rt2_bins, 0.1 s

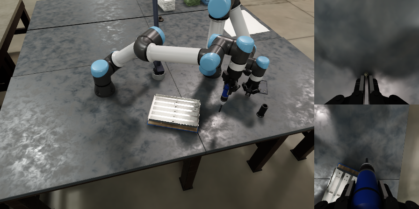R 521 252 288, -1 -3 -100, 100 1 -1, 38. L 366 560 25, -2 2 -100, -74 -67 0, 5. Camera 1227 -321 1076, -65 16 -74, 24 97 0

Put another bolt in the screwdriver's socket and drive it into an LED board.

0 128 128 128 128 128 128 254 128 128 128 128 128 128 232
